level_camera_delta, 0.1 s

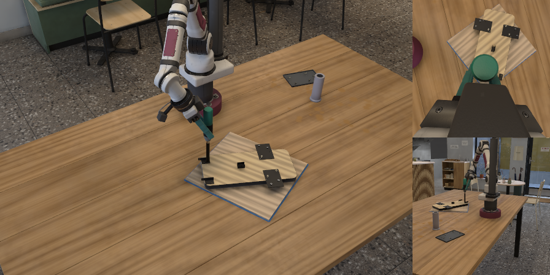R 3 881 1051, 48 87 12, 24 0 -97, 30. Camera 1045, 0 65 76, 100 0 0

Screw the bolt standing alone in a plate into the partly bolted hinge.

R503488499500500499471
